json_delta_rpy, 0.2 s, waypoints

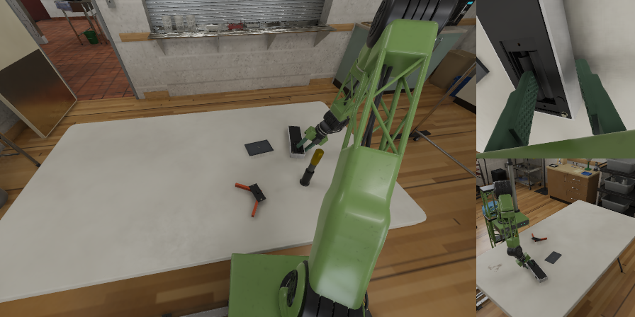R 761 -138 23, 5 45 -89, -8 -89 -46, 43. Base. Head 2 48. Camera 19 197 747, 67 2 -74, 3 -100 0

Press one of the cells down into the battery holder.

{"arm": {"position": {"x": -0.8, "y": 0.1, "z": -0.5}}}
